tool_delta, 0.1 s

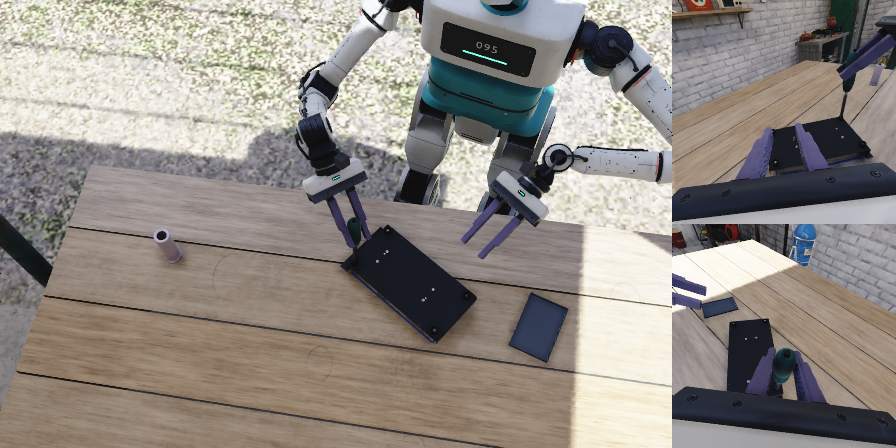R -6 1429 692, 34 69 -64, -89 0 -46, 31. L 251 1446 675, -68 42 -59, -66 0 75, 40. Base. Camera 1661, -3 89 45, 100 4 0

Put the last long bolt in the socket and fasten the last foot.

R499500500500500500490 L500500500 B500500500
